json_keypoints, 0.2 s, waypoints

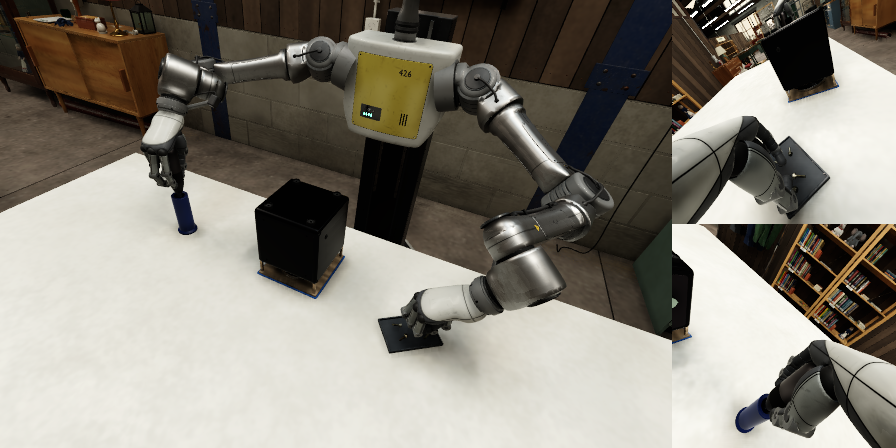R 633 -345 158, -1 0 -100, 98 18 -1, 27, tips 15 28 134, 26 71 135, 7 71 135, -12 47 60. L 654 298 34, -13 -6 -99, -39 92 0, 6, tips 17 -34 122, 19 -67 123, 7 -47 80, -11 -44 71. Base. Camera 1117 276 599, -73 -30 -62, -43 90 7
{"right": {"points": [633.6, -344.6, 277.9, 609.9, -349.1, 158.1, 656.0, -340.6, 157.8], "thumb": [14.8, 27.6, 134.0], "index": [25.9, 70.5, 135.4], "middle": [6.7, 70.8, 135.4], "ring": [-11.6, 47.0, 60.0]}, "left": {"points": [669.8, 305.0, 152.6, 648.8, 309.9, 33.8, 659.1, 285.7, 33.9], "thumb": [17.1, -34.5, 121.8], "index": [18.7, -67.2, 123.2], "middle": [6.8, -46.7, 80.1], "ring": [-10.7, -43.6, 71.4]}, "base": [0.0, 0.0, 0.000]}

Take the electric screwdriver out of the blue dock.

{"right": {"points": [633.8, -345.2, 302.9, 617.3, -348.3, 183.0, 648.8, -342.5, 182.8], "thumb": [16.8, 56.8, 123.9], "index": [23.5, 54.9, 130.3], "middle": [5.6, 56.1, 129.3], "ring": [-11.6, 47.1, 60.0]}, "left": {"points": [669.8, 305.2, 152.3, 648.8, 310.1, 33.5, 659.2, 285.8, 33.6], "thumb": [17.6, -34.2, 122.0], "index": [18.7, -67.1, 123.2], "middle": [6.7, -46.8, 80.3], "ring": [-10.7, -43.9, 71.6]}}
